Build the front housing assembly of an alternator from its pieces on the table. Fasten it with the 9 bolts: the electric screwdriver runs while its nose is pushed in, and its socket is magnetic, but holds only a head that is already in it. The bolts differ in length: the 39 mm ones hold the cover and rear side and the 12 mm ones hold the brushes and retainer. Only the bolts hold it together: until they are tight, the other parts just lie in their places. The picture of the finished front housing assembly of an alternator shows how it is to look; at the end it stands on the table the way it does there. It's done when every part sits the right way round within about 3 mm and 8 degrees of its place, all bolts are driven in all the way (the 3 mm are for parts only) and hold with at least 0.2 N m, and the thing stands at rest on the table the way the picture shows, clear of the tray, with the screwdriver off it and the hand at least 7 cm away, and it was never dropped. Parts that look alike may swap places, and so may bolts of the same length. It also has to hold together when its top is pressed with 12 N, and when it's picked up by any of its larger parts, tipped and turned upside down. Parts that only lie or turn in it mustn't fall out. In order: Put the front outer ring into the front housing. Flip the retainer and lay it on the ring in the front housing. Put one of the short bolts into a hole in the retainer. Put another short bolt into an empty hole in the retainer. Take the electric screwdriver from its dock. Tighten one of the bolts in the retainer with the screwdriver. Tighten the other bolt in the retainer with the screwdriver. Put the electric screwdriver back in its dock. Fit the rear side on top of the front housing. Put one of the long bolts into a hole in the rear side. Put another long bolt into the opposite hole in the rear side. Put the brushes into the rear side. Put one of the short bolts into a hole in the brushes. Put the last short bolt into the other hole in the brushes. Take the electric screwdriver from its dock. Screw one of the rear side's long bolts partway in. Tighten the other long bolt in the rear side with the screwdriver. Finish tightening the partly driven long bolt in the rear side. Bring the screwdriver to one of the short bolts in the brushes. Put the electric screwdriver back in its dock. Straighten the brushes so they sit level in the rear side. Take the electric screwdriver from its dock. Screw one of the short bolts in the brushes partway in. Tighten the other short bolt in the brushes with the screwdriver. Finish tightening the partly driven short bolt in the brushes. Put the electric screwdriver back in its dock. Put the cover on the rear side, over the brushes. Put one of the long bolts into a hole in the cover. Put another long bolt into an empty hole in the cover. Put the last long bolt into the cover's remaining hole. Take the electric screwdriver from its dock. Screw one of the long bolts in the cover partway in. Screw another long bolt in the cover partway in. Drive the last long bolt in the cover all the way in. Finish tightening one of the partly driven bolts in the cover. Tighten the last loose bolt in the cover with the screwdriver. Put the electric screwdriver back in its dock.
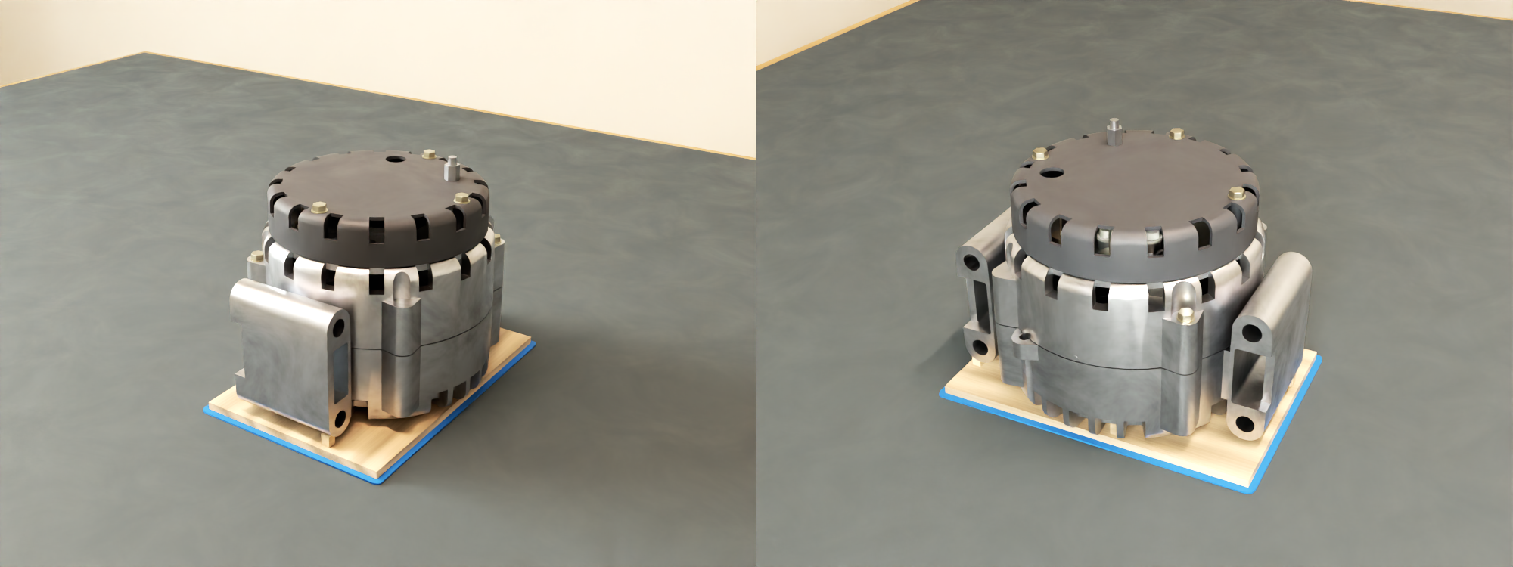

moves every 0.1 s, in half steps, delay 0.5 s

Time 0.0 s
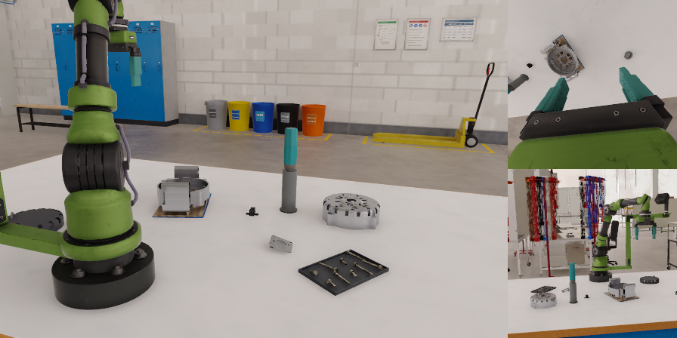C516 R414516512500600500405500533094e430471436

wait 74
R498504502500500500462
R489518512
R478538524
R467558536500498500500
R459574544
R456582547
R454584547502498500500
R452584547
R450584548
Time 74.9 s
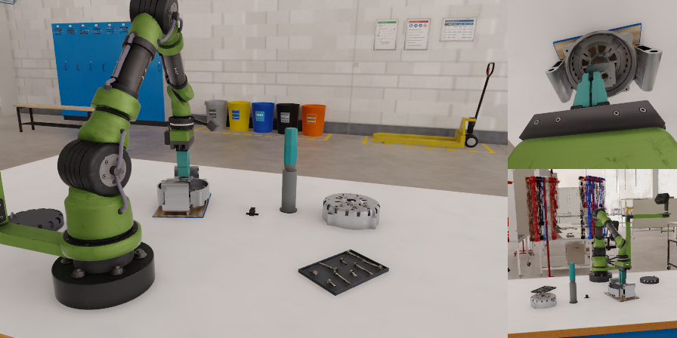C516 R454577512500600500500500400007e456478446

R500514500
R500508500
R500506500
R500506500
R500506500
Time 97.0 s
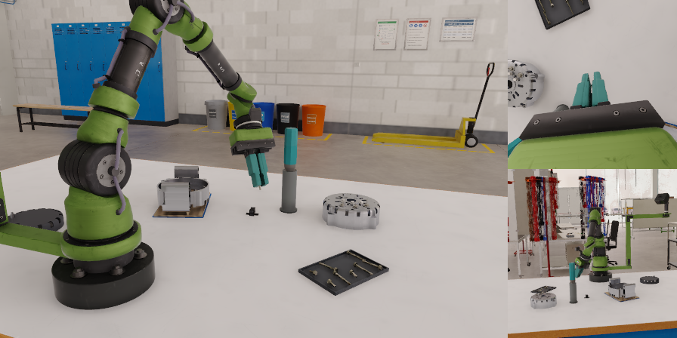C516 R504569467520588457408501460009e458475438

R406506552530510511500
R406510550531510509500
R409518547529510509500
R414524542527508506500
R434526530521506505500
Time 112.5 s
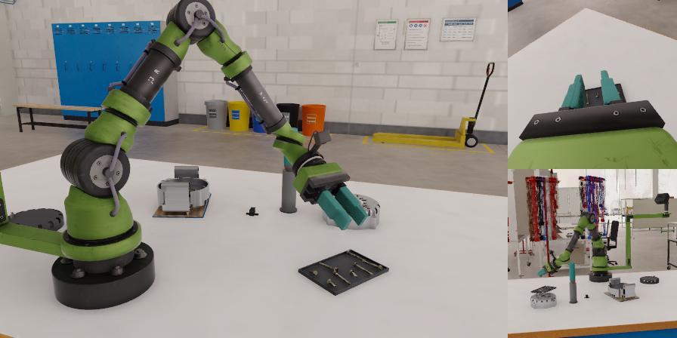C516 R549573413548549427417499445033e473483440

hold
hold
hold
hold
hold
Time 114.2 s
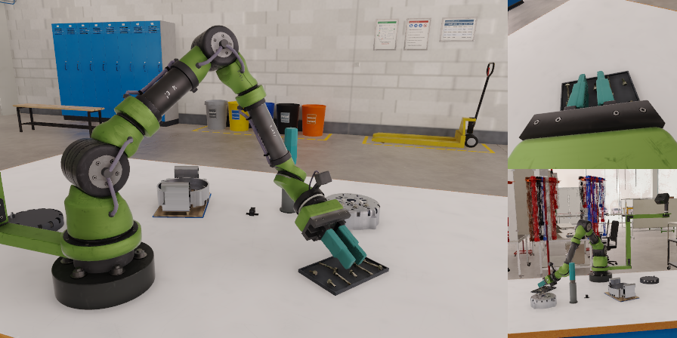C516 R550590412549548427417500444014e483495447

R498502500500502500486
hold
hold
hold
hold
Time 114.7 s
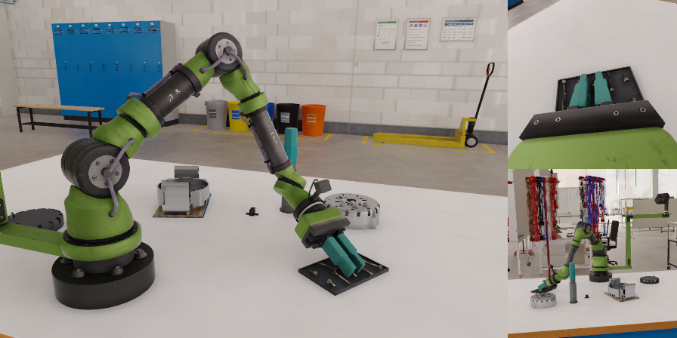C516 R550593412549548427417500444015e485498448

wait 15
R498492502
R493472505502502500500
R482456514505508503500
R467456529511516507500
R449458544515524507500
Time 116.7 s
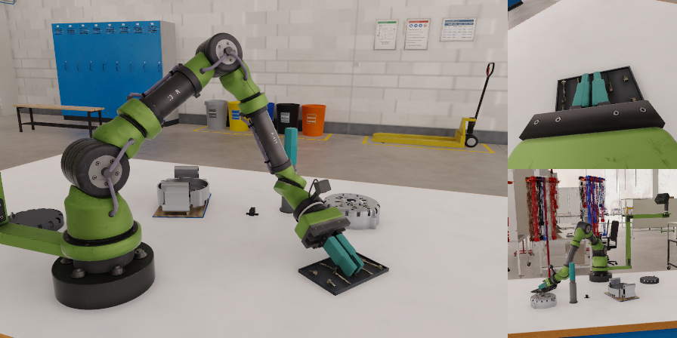C516 R550593412548548427416500445009e485498448

R437460551517530508500
R430464554519532508500
R430468556519534508500
R431472558519534506500
R432476563521534505500
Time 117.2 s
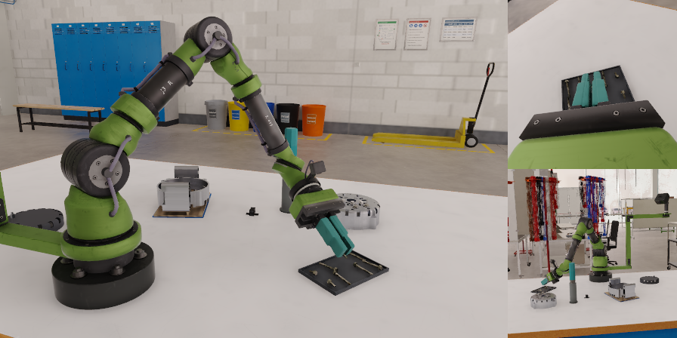C516 R545585417541554426412501452009e480491445

R430480562521534505500
R430482562522532503500
R433482561520532501500
R437482559520534501500
R437484559521534499500
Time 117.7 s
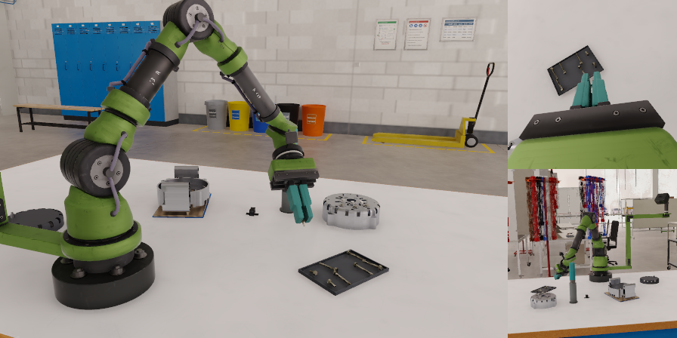C516 R526576432515569429402501480009e472483441

R437488561521532497500
R435490561521532497500
R437492559522532495500
R439494560520532494500
R439494562520532492500
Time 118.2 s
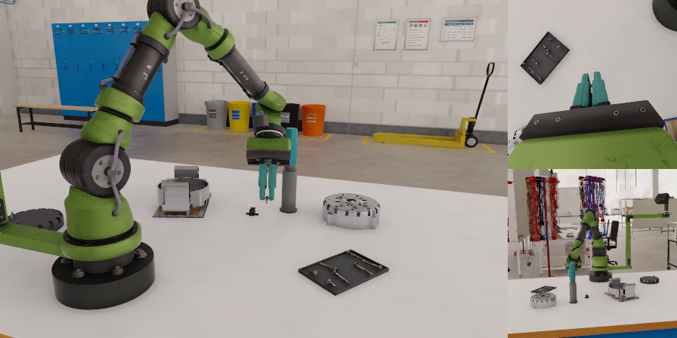C516 R508571449494582443401501511009e466478439

R440494564519532490500
R443494563519532490500
R443496561519532490500
R443498563517532488500
R440500564517532488500
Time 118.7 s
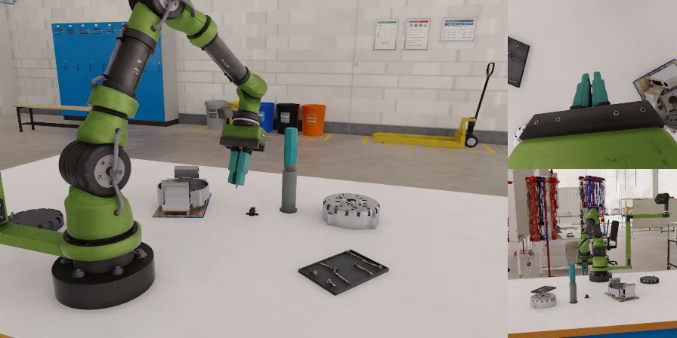C516 R491568466484592464409501541009e459474435

R440502564516532485500
R443504563516532485500
R441506562514532485500
R441510560512532482500
R441514560512532482500
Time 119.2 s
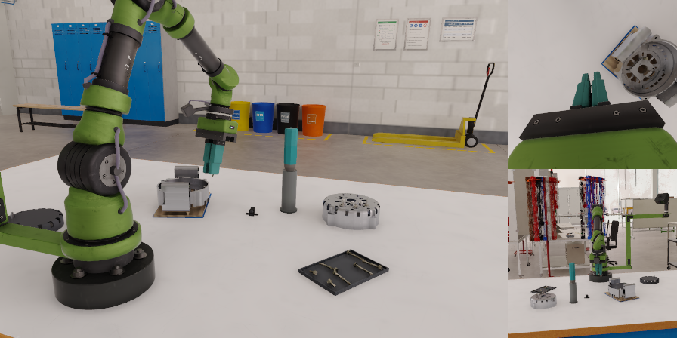C516 R475567483487598484425501566009e451471433

R444518557512532482500
R447520553510530482500e480514534
R457522544507526485500
R472522531504518491500
R486518517503510495500
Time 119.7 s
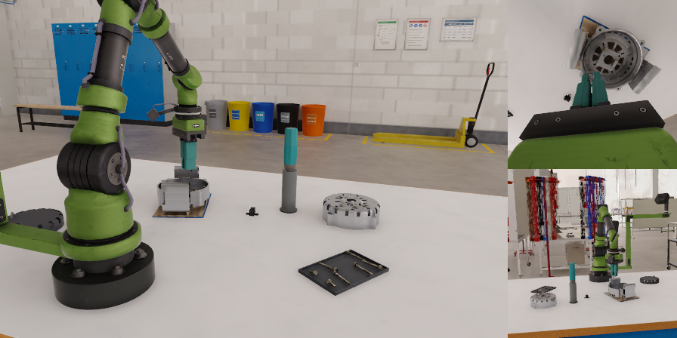C516 R458569500500600499448501585009e445471435

hold
hold
hold
hold
hold
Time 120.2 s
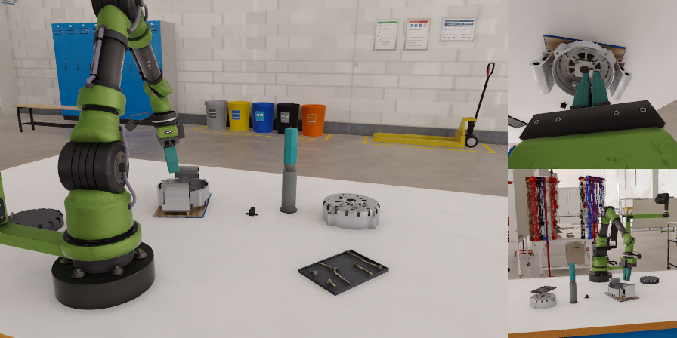C516 R447575512514599504468500595009e439474444

hold
R500506500
R500518500
R500530500
R500538498
R500538498
R500532500
R500522502
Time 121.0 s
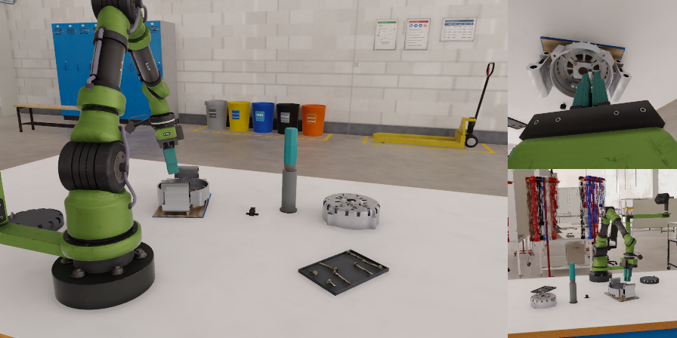C516 R447576512514599505469500595009e439475445

R500510500
hold
R500500500
hold
hold
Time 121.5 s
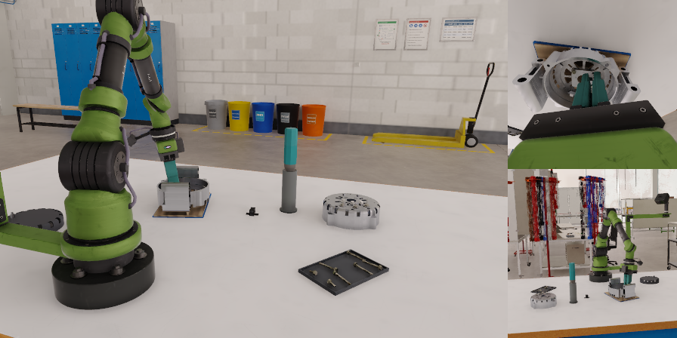C516 R447585512514599505469500595009e439478449

hold
R500502500
R500510502
R500516502
R502512500
R502508498
R502506498
R500506500
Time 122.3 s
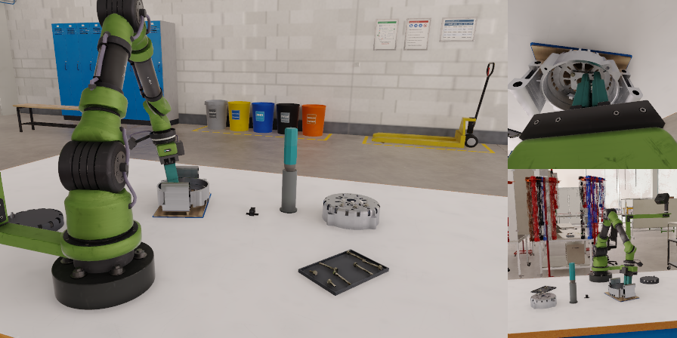C516 R447586512514599505469500595009e439478450

R500506500
R500506500
R500506498
R500506498
hold
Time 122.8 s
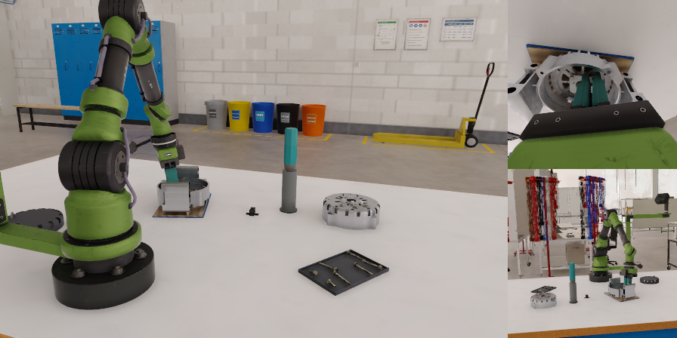C516 R447589512514599505469500595009e439479452

hold
hold
hold
hold
R500502498
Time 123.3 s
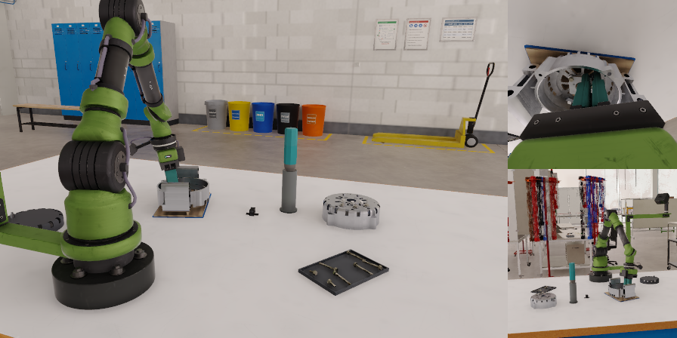C516 R447590512515599505469499595009e439480452

R500498498
R500496500
hold
R500498500
hold
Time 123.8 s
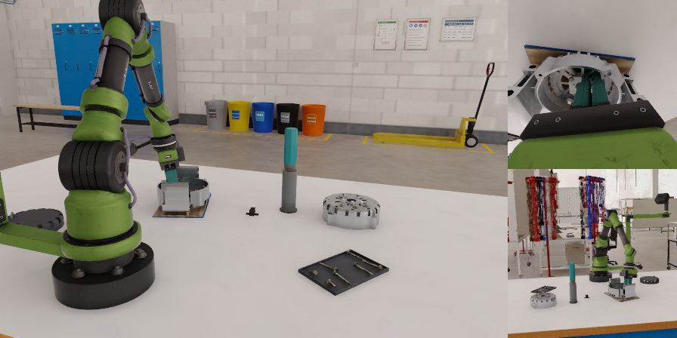C516 R447590512515599505469499595009e438480452

hold
R500504500
R500506500
R500506500
R500504500
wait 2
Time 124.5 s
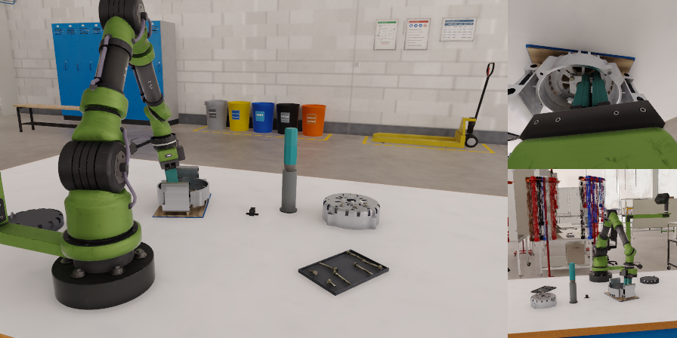C516 R447589512514599505469500595009e439480452

hold
hold
R500502500
R502504500
R502506498
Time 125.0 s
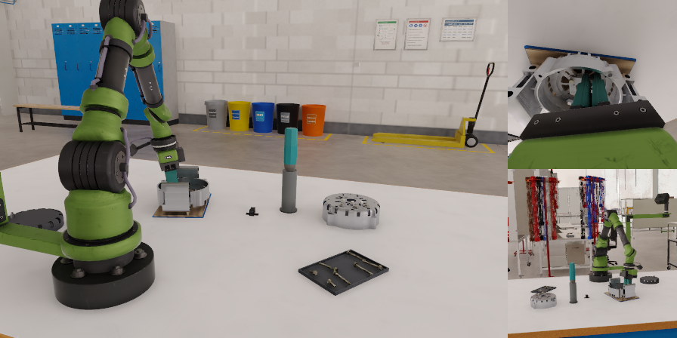C516 R447591512514599505469500595009e439480453

hold
hold
hold
hold
R500500498498500500514
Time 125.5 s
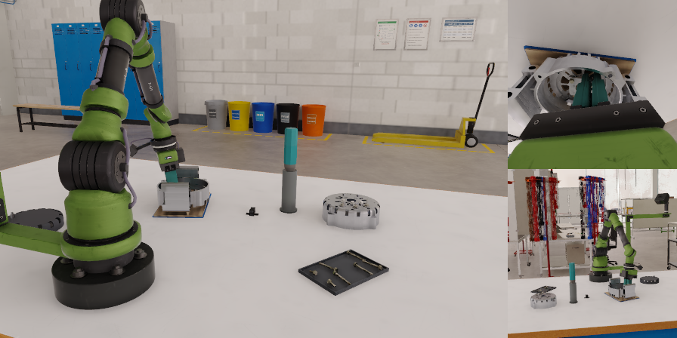C516 R447591512514599505469500595009e439480453

R500500498498500500506
hold
hold
R500496502
R500480502
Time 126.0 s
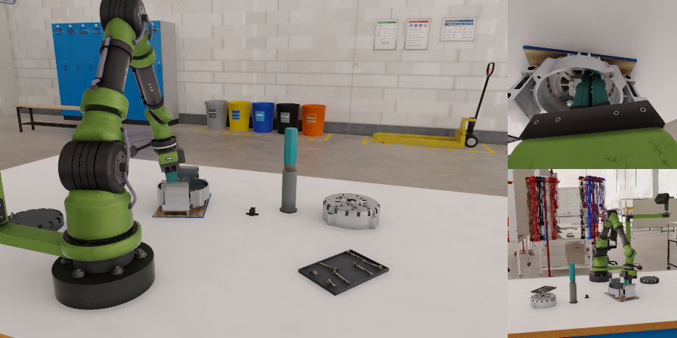C516 R447591512514599505469499595009e439480453

R498466500502500500540
R499458496499500506500
R500460492495500513500
R500468490493500523500
R501474488489500530500
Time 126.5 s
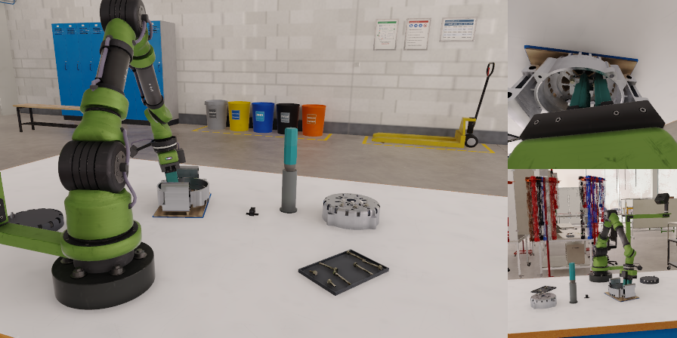C516 R447591511514599504469500595015e439480453

R501478486489500532500
R501480488491500529500
R500484490493500523500
R500488492494500515500
R499494496
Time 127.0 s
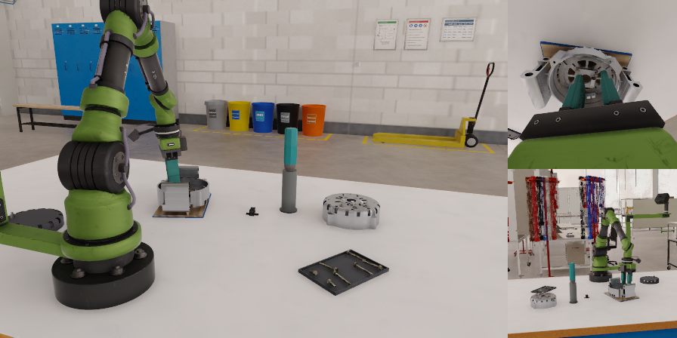C516 R447581510505600502469500595039e442477447

R500498500500500502500
hold
hold
hold
hold
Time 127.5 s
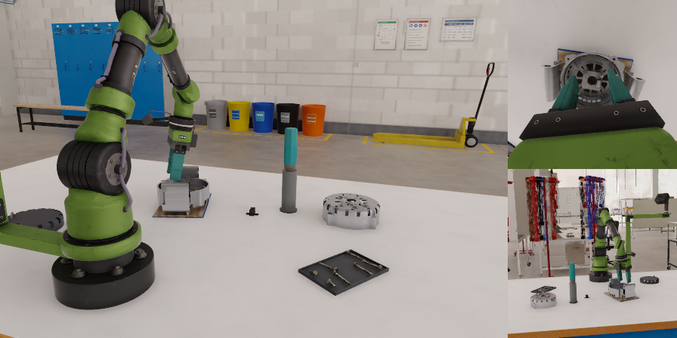C516 R448577507481598494469500595055e449477446

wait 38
R502498498
R520488494501498496500
R540476487502496492500
R562462481502496490500
R577454479505494487500
R585450476506492485500
R588448473506492485500
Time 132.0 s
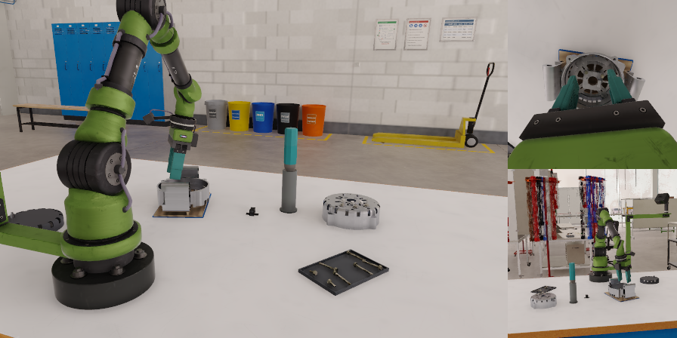C516 R448576507481598494469500595055e450477446

R588448473506492485500
R588448475506492485500
R590446475506492485500
R592446476506492485500
R591450478506492485500
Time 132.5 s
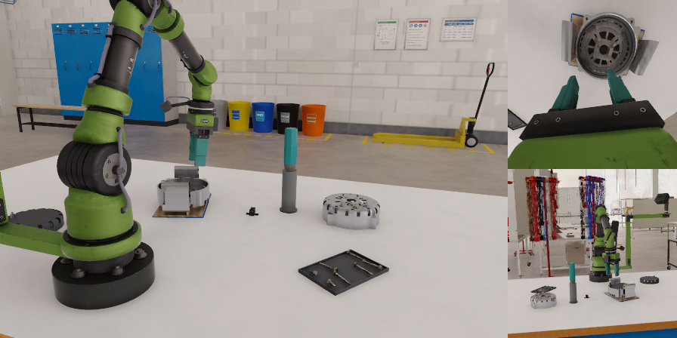C516 R467564501493600497463500593055e450473438

R591452480507492485500
R587454479507492485500
R579456479507494487500
R559464483505496489500
R540474489504496493500
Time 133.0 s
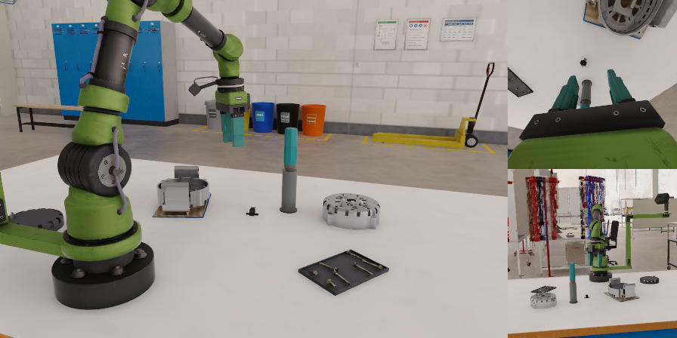C516 R492550494506600503456500590055e450470429

R520486494
R507496497
hold
R500500500
hold
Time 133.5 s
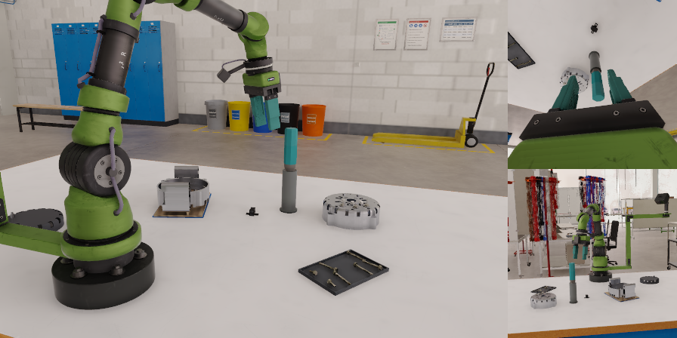C516 R512538489517598509451500587055e452469426

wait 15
R512506509
R530516521
R544528533500498498500
R554536541
R549544538
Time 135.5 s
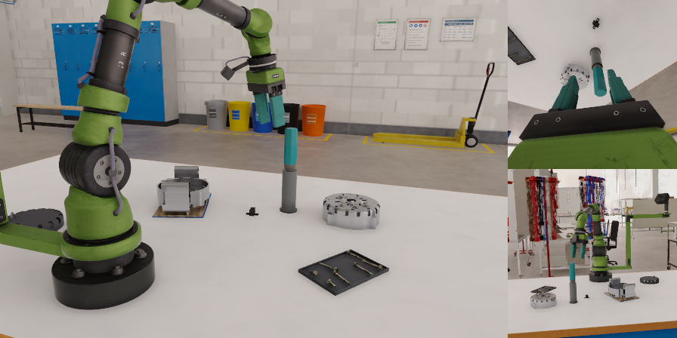C516 R514537488518598510450500587055e452469425

R533552526
R521554515
R512552509
R507546506
R503536503
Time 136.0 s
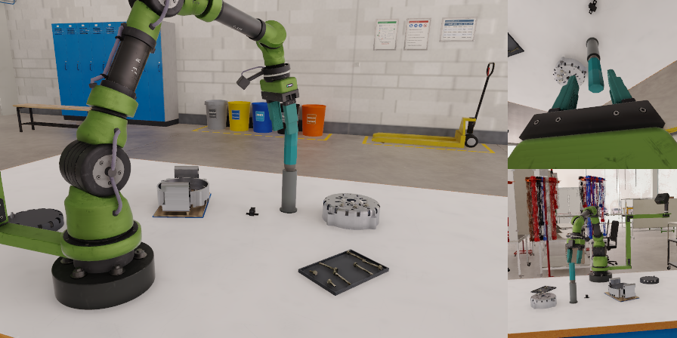C516 R524544496519598510450501586055e459473433

R502520500
R500508500
hold
R500500500500500500460
R500500500500500500460
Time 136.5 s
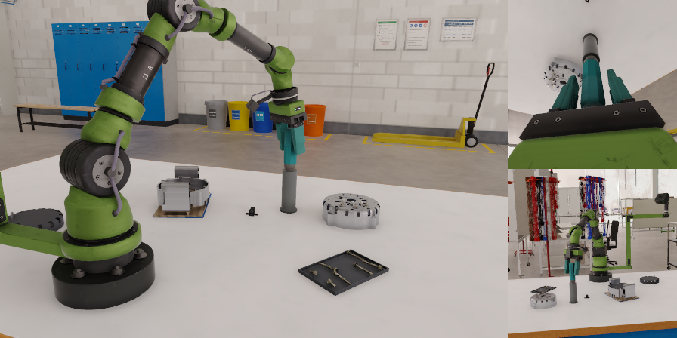C516 R528557499519598510450500586055e466479440

R500500500500500500460
hold
R500500500500500500460
R500500500500498500464
hold
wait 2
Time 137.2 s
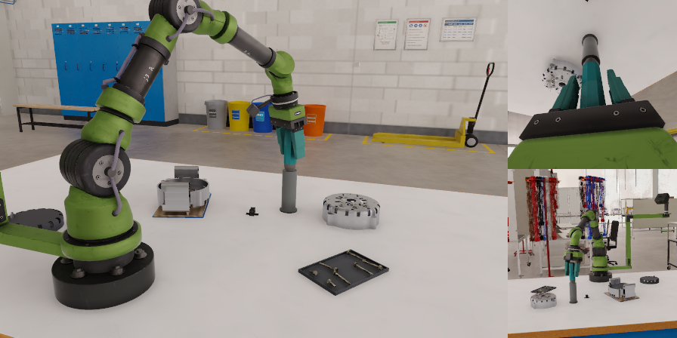C516 R528559500519598511450500586046e466479440

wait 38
R500492500
R500470500
R500444500
R500428498
R500422498
R498422498
